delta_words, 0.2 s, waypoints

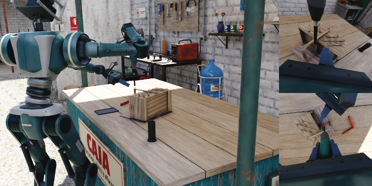R -44 244 1849, 14 99 9, -56 0 83, 32. L -90 392 1817, 86 47 -20, -23 1 -97, 0. Base. Camera 599, -1 24 97, 100 3 0

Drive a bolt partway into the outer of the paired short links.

R up 1 close 32 L right 0 B475473501
